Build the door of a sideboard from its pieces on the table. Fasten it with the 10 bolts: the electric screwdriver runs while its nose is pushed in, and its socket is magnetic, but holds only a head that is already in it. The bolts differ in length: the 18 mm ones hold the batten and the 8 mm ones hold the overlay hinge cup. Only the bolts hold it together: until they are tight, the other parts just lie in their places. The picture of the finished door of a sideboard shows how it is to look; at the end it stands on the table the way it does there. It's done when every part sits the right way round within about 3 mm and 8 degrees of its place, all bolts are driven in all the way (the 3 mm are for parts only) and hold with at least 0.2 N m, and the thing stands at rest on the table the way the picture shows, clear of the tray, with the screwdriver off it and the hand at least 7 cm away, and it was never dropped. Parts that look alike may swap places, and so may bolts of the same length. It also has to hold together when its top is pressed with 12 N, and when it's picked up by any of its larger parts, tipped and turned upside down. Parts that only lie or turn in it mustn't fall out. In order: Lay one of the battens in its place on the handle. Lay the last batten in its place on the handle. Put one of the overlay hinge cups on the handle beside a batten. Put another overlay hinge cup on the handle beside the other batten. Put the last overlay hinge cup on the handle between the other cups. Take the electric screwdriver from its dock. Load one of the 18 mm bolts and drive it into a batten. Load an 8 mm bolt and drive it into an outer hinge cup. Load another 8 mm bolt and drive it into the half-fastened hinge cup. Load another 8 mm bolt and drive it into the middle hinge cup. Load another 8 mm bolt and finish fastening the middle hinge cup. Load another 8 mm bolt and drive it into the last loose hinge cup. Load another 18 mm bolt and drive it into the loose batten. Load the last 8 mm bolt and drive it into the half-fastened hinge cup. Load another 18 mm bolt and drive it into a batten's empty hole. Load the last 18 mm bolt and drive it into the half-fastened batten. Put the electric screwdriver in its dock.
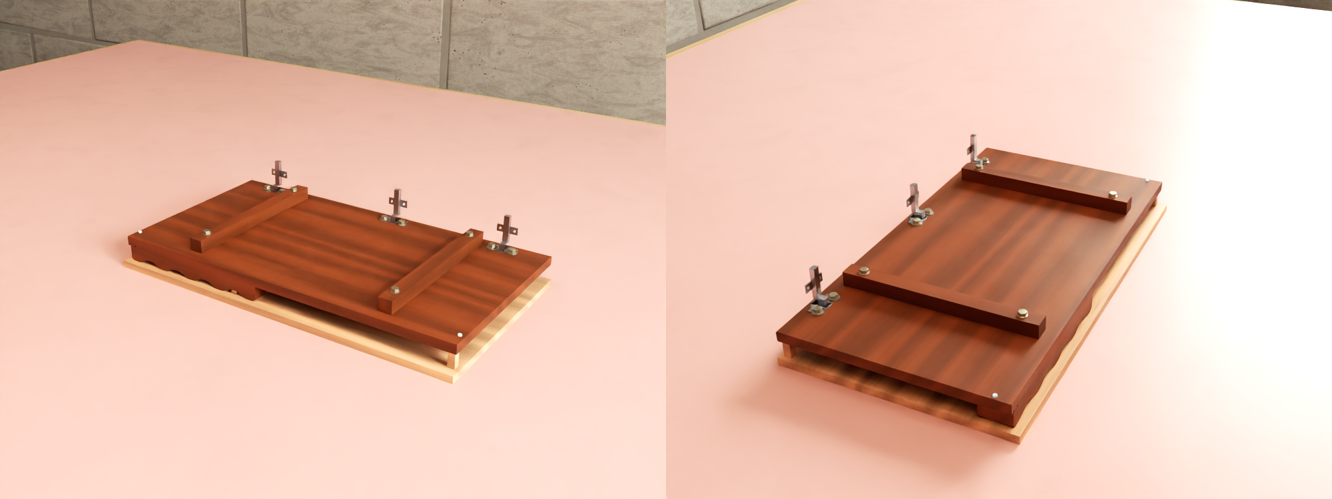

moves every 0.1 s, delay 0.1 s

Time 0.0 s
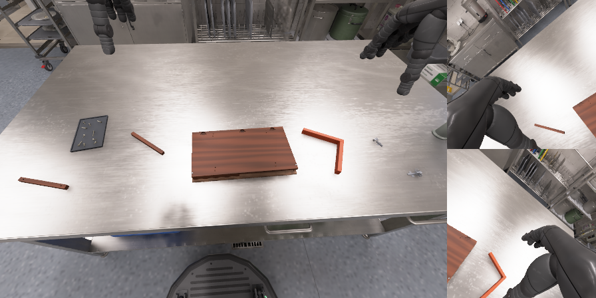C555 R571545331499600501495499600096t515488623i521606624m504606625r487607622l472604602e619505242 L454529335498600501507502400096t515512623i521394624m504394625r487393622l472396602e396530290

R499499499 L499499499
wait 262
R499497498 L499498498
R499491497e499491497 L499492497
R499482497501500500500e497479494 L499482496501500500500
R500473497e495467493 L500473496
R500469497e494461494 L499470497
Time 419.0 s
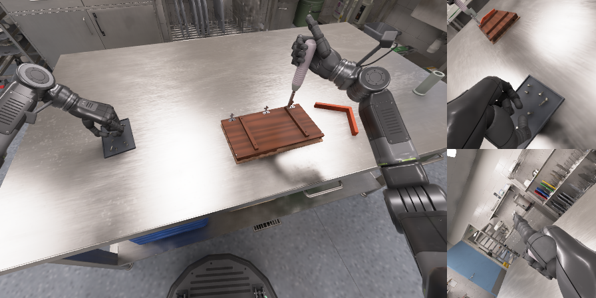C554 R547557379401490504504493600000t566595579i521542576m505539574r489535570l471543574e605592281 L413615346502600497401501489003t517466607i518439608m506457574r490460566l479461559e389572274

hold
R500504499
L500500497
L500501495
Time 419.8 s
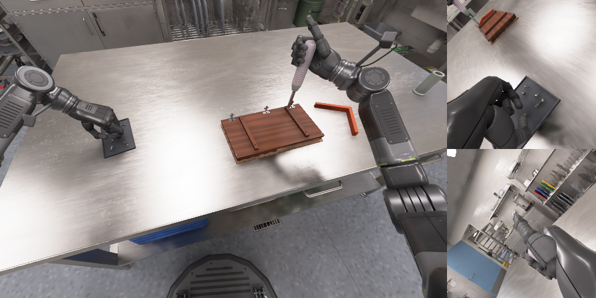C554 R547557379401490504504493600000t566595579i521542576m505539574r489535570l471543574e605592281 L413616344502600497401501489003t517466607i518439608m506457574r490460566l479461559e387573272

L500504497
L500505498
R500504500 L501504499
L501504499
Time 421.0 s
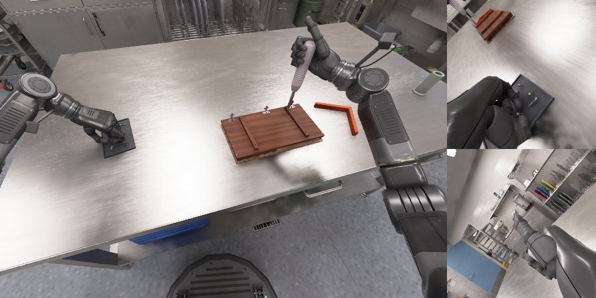C554 R547558379401490504504493600000t566595579i521542576m505539574r489535570l471543574e605593281 L413619343502600498401501490003t517466607i518440608m506457574r490460566l479461559e387574270

Lt500496500i500505500
L500499499
R500505499 Li501505500
L500500499t500498500i501505500
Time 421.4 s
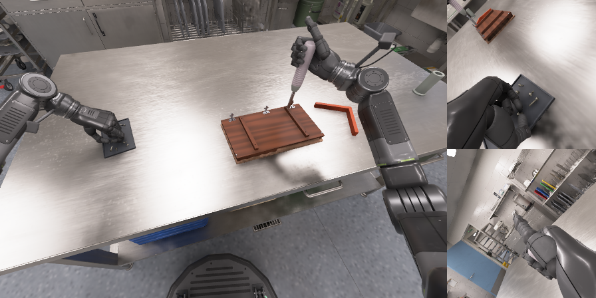C554 R547558379401490504504493600000t566595579i521542576m505539574r489535570l471543574e605593281 L413619343502600498401501490000t518463607i518443608m506457574r490460566l479461559e387574270

Li501505500
Lt500498500i500504500
L500497499t500497500
R500505500 L500500499t500496500
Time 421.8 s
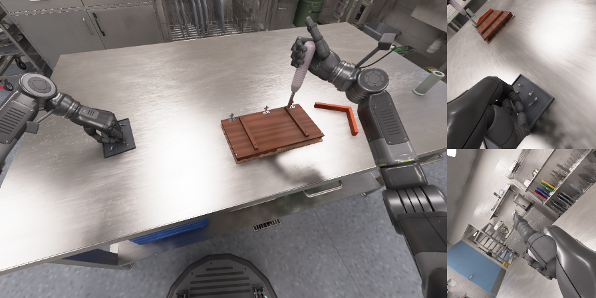C554 R546558379401490504504493600000t566595579i521542576m505539574r489535570l471543574e605593281 L413619343502600498401501490000t518462607i519448608m506457574r490460566l479461559e387574270

Lt500500499i500501499m500500499
Lm500500498r500500498l500500499
hold
Lt500499499m500500498l500499498
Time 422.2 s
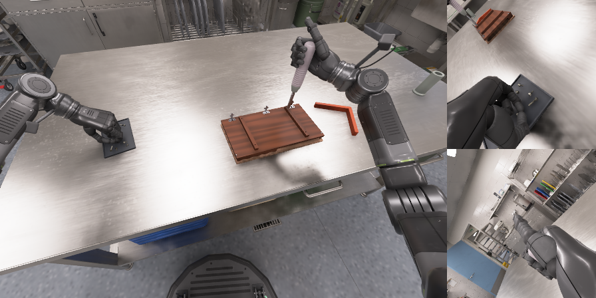C554 R547558379401490504504493600000t566595579i521542576m505539574r489535570l471543574e604593281 L413619343502600498401502490000t518461606i519448608m506457573r490460566l479461559e387574270

Lr500500499
Lt500499500
R500505500 L501497500
L501494500m500500499r500500499
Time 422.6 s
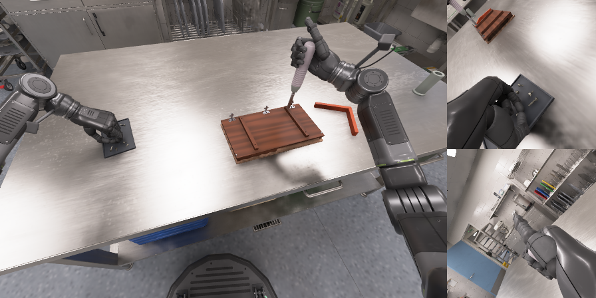C554 R546558379401490504504493600000t566595579i521542576m505539574r489535570l471543574e604593281 L413619343502600498401501490000t518461606i519448607m506457572r490460564l478460557e387574270

L501492500
L501492499
L501494499
hold
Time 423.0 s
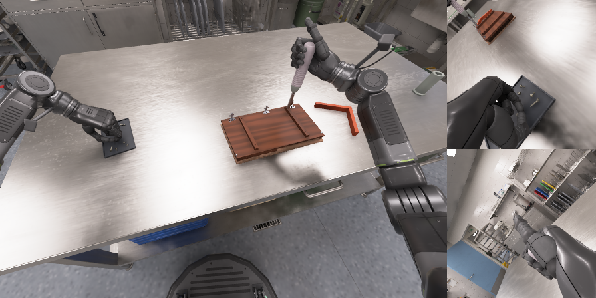C554 R547558379401490504504493600000t566595579i521542576m505539574r489535570l471543574e604593281 L413617343502600498401501490000t518461606i519448608m506457571r490460563l478460557e387574270

hold
R500505499
hold
hold
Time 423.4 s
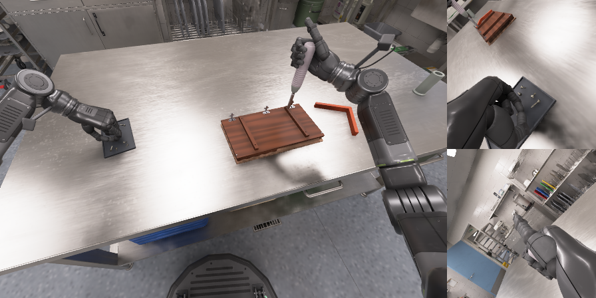C554 R547558379401490504504493600000t566595579i521542576m505539574r489535570l471543574e604593281 L413617343502600498401501490000t518461606i519448608m506457571r490460563l478460557e387574270

hold
hold
hold
hold
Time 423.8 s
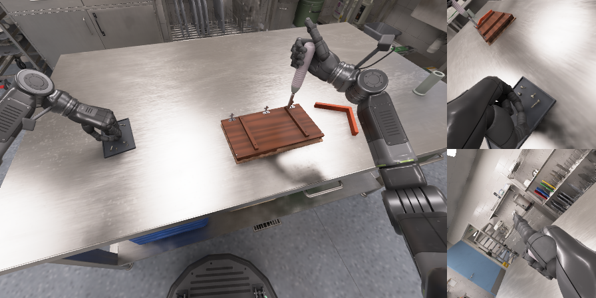C554 R547559379401490504504493600000t566595579i521542576m505539574r489535570l471543574e604593281 L413617343502600498401501490000t518461606i519448608m506457571r490460563l478460557e387574270

R500505500
Rr500502494
R501505500i501500495m500501493r500502494l500500498
hold
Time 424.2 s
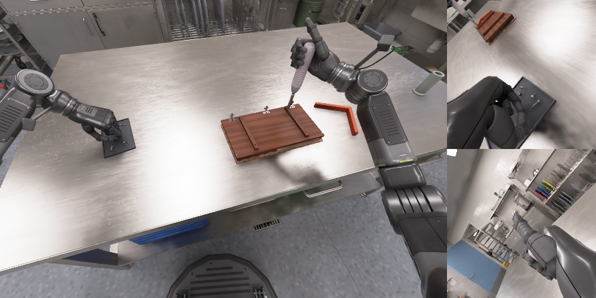C554 R547559379401490503504492600000t567594579i521541576m505539574r489534569l471543574e604593281 L413617343502600498401501490000t518461606i519448608m506457571r490460563l478460557e387574270

hold
hold
Ri500500494
hold
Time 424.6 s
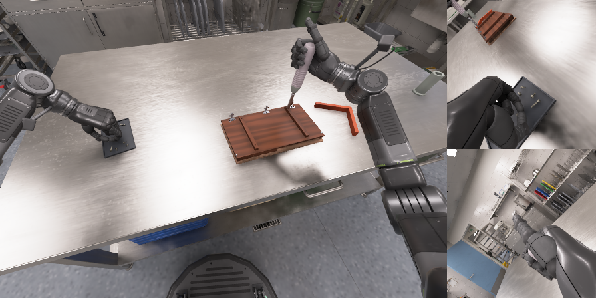C554 R547559379401490504504492600000t567594579i522541576m505538573r489534569l472543574e604593281 L413617343502600498401501490000t518461606i519448608m506457571r490460563l478460557e387574270

hold
hold
hold
R500504500
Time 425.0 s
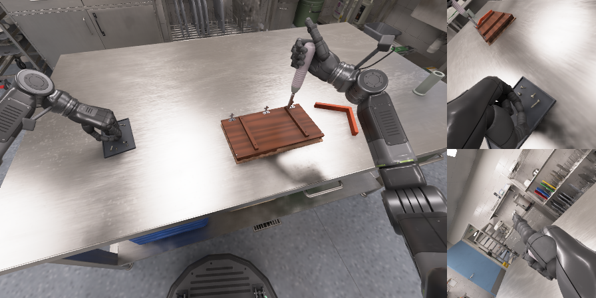C554 R547559379401490504504492600000t567594579i522541575m505538573r489534569l472543574e604593281 L413617343502600498401501490000t518461606i519448608m506457571r490460563l478460557e387574270

R501500500 L501494498501501500500
R501497498500500501500 L502489497501503499500
R493500492504500496500 L505487495503506498500
R483505484508500490500 L508489493504510497500
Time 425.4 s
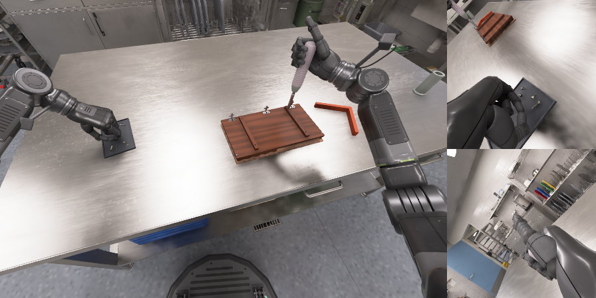C554 R547558379401490504504493600000t567594579i522541575m505538573r489534569l472543574e605593281 L413615343502600499400502492000t518461606i519448608m506457571r490460563l478460557e386573270

R476509479511500486500 L510489491506513496500
R474511478512500485500 L511488490507516494500
R475513480512500485500 L512488489508517493500
R477514482511499486500 L513491488509517493500
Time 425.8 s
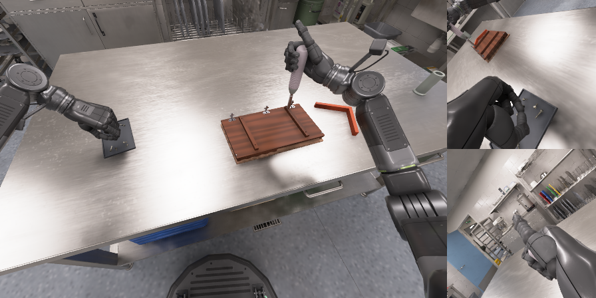C554 R539561372400505504502479598000t567594579i522541575m505538573r489534569l472543574e606594278 L417611340508600506401507508000t518461606i519448608m506457571r490460563l478460557e385573268

R485509488507499490500 L513492488509517493500
R493501494 L513493488509517493500
R499492498500500500500 L513494488509517493500
R501483499 L513494487510517492500
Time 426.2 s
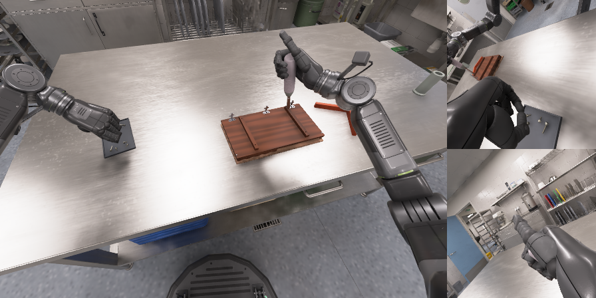C554 R532565367402519504498469595000t567594579i522541575m505538573r489534569l472542574e608594276 L422607335519597515406514532000t518461606i519448608m506457571r490460563l478460557e384575267

R505473502498500503500 L512495487510516492500e497503494
R507467504496500505500 L512496487510516491500
R499465505494501508500e502484511 L513498487510516491500
R486469503493502511500 L513499486511515491500
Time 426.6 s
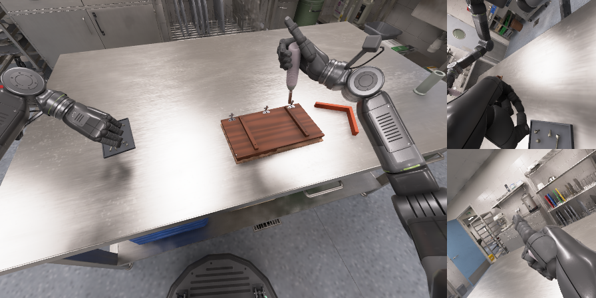C554 R533556368401514504500472596000t567594579i522541575m505538573r489534569l472542574e608591278 L427605330534592522418517554000t518461606i519448608m506457571r490460563l478460557e383576264

R467480497493503512500 L512501485511515491500
R452492490493503512500 L510502485511515491500
R443497484496501512500 L510503486511515491500
R442497480498499513500 L510504486511514491500
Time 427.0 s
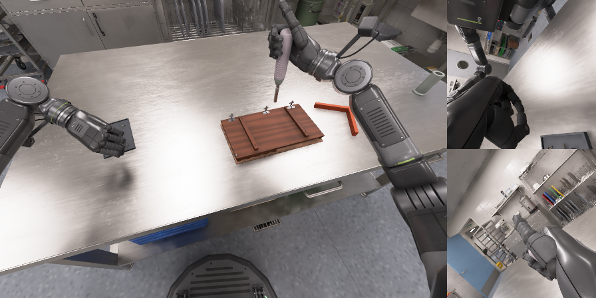C554 R522548368400499506506483598000t567594579i522541575m505538573r489534569l472542574e607588282 L432606325549583526433517573000t518461606i519448608m506457571r490460563l478460557e382579260

R444495478500497513500 L510505486511514490500
R446495476500495513500 L510506486511513490500
R448496473502493512500 L509507487511512491500
R450498470503490512500 L508507487510511492500
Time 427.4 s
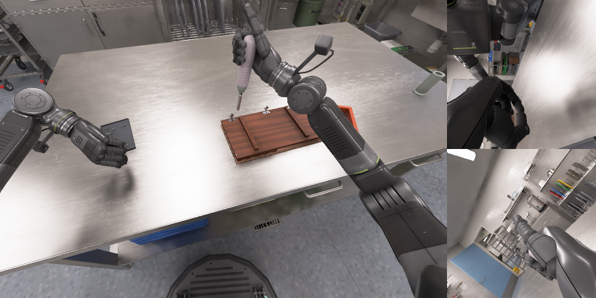C554 R501546360402481502505485599000t567594580i522541575m505538573r489533568l472542574e594597285 L436608320564571527450512586000t518461606i519448608m506457571r490460563l478460557e383583257

R450498468504488512500 L507507489508509493500
R452496469503486511500e501467527 L506506491507508494500
R456497469503484510500e505452534 L506505492506506495500
R463498469503482508500 L505503493504505496500
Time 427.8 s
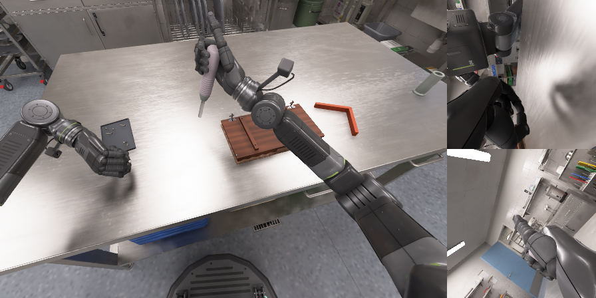C554 R480545347407465486493481598000t567594580i522541575m505538573r489533568l472542574e586596290 L439611316575561526463505593000t518461606i519448608m506457571r490460563l478460557e383586255

R467500469503481507500 L504502495503503497500
R469500470503481506500r500502494 L503501497502503498500
R473501473503482505500
R478502476502484503500
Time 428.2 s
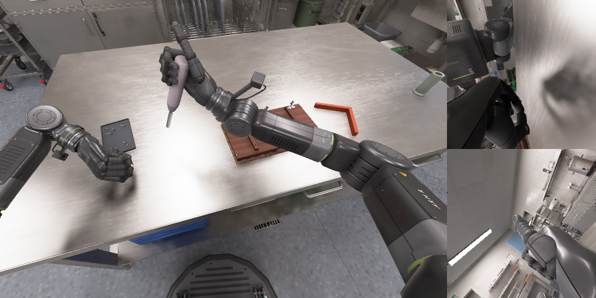C554 R467545335418456463471476593000t567595580i522541575m505538573r489533568l472542574e583581301 L440612314579556525468503595000t518461606i519448608m506457571r490460563l478460557e384588253

R484509481502487502500 L501499499
R488516486501490501500
R493520492501494501500l500499498
R497518496
